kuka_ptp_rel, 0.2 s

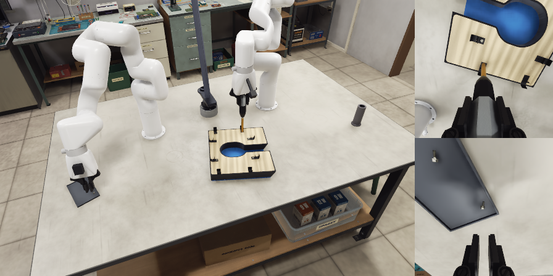R joints -38 8 -6 140 31 21 115, 396 -644 75, 28 -3 -96, 12 99 1, 11. L joints 28 -28 18 143 10 65 41, 275 81 224, -1 0 -100, 1 -100 0, 29. Camera 1276 -384 923, -74 21 -64, 32 95 -6

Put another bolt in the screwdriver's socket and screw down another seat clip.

R: PTP_REL {A1 2.41, A2 0.85, A3 -0.97, A4 3.06, A5 1.39, A6 -7.07, A7 11.90}
L: GRIP(0.9)
